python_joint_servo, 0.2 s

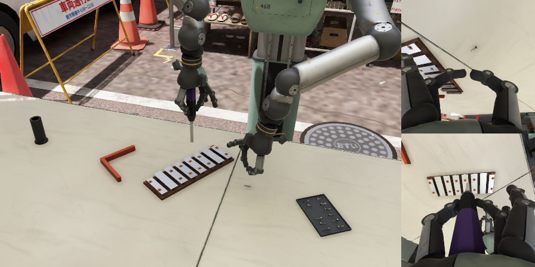R joints 116 34 -126 106 -64 14 11, 522 -206 219, 0 0 -100, -84 54 0, 22, tips 0 -21 144, 23 77 145, 0 18 145, -23 78 145. L joints 79 16 -101 76 -57 -3 4, 585 -9 72, 8 -28 -96, 82 57 -10, 5, tips 0 12 129, 23 -101 131, 0 -11 130, -23 -102 129. Torso joints 772. Base. Camera 1496 111 808, -80 -24 -56, -29 96 1
right.servo_j([2.016, 0.596, -2.200, 1.852, -1.122, 0.248, 0.192])
right.gripper.move(0.022)
right.move_thumb(0.000, -0.021, 0.144)
right.move_index(0.023, 0.077, 0.145)
right.move_middle(0.000, 0.018, 0.145)
right.move_ring(-0.023, 0.078, 0.145)
left.servo_j([1.370, 0.280, -1.758, 1.319, -1.002, -0.052, 0.062])
left.gripper.move(0.005)
left.move_thumb(0.000, 0.012, 0.129)
left.move_index(0.023, -0.101, 0.131)
left.move_middle(0.000, -0.011, 0.130)
left.move_ring(-0.023, -0.102, 0.129)
torso.move(0.772)
base.move(0.000, 0.000, 0.000)

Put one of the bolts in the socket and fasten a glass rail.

right.servo_j([2.022, 0.596, -2.199, 1.854, -1.127, 0.252, 0.193])
right.gripper.move(0.007)
right.move_thumb(0.000, 0.003, 0.133)
right.move_middle(0.000, -0.017, 0.125)
left.servo_j([1.468, 0.079, -1.914, 1.153, -1.093, 0.064, -0.218])
left.move_index(0.023, -0.103, 0.129)
torso.move(0.770)
